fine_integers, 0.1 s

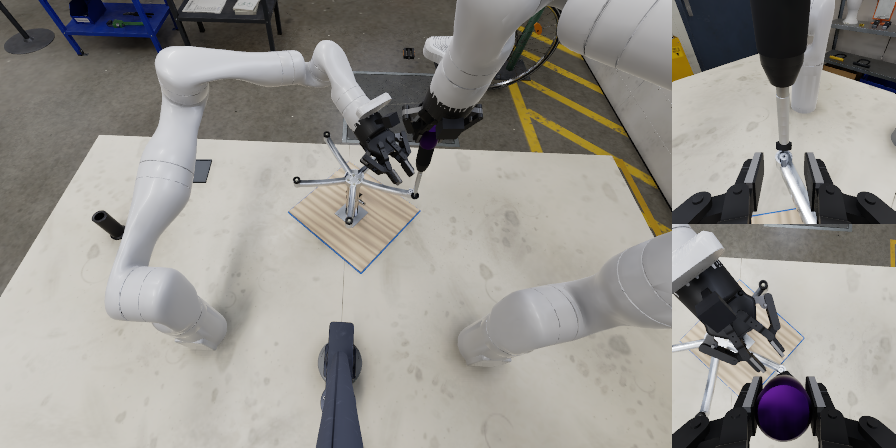R 370 -151 1143, 34 -1 -94, 4 -100 3, 36. L 400 -121 993, -68 -61 -41, -67 74 0, 34. Camera -93 4 1570, 51 3 -86, 6 -100 0
36968,-15096,114327,30740,757,5465,3621,39968,-12099,99330,7247,-18887,4698,3432

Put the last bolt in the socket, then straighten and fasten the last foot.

37054,-15014,114148,30853,713,5733,2678,39530,-12488,99022,7241,-18888,4691,3735
